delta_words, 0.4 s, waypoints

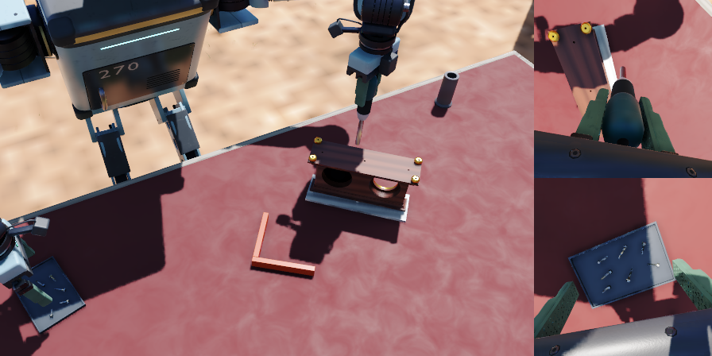R -437 886 544, 18 97 13, 51 2 -86, 110. L 210 719 879, 0 100 0, 66 0 75, 34. Base. Camera 1727, 0 74 67, 100 0 0

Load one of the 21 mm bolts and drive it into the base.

R right 5 down 16 away 10 tipnear 1 cw 24 tipleft 8 close 40 L left 3 up 40 near 16 ccw 22 close 34 B500500500
